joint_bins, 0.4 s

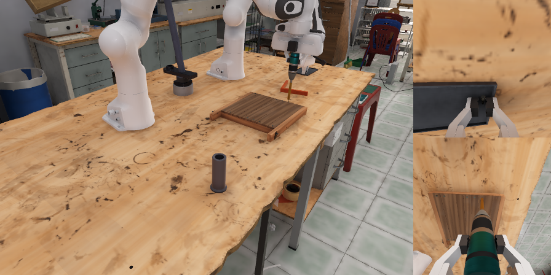R joints 26 26 25 102 -13 55 -34, 496 122 217, 0 0 -100, 100 0 0, 35. L joints -25 24 -12 145 35 20 111, 378 631 17, 0 -14 -99, 1 -99 14, 10. Camera 935 -1072 560, -51 70 -50, 80 59 0

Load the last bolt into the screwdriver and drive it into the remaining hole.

127 128 128 129 128 127 127 1 128 128 128 128 128 128 128 31
